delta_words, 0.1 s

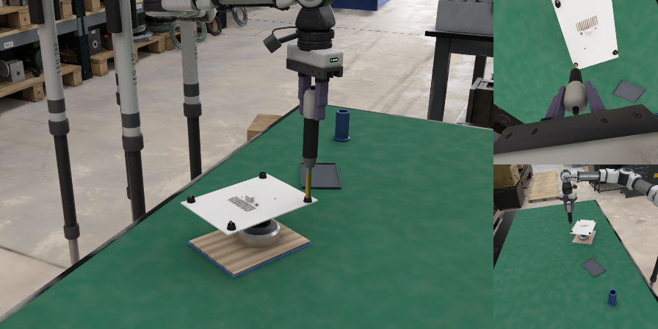R 120 386 1128, -1 100 -5, -54 4 84, 35. Base. Camera 670, 0 40 92, 100 1 0

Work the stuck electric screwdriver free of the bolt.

R right 0 tipaway 0 close 10
